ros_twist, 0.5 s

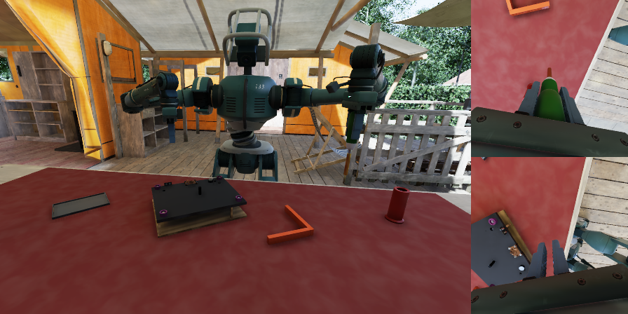R 351 -260 184, 0 1 -100, -94 -34 -1, 12. L 458 346 250, -1 1 -100, -100 -2 1, 34. Base. Camera 1133 71 370, -95 -11 -30, -12 99 2

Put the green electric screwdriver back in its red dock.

right_twist: {linear: {x: 0.000, y: 0.000, z: 0.000}, angular: {x: 0.00, y: 0.00, z: 0.00}}
right_gripper: {position: 0.012}
left_twist: {linear: {x: 0.072, y: 0.200, z: 0.020}, angular: {x: -0.01, y: 0.00, z: 0.24}}
left_gripper: {position: 0.000}
cmd_vel: {linear: {x: 0.000, y: 0.000}, angular: {z: 0.000}}
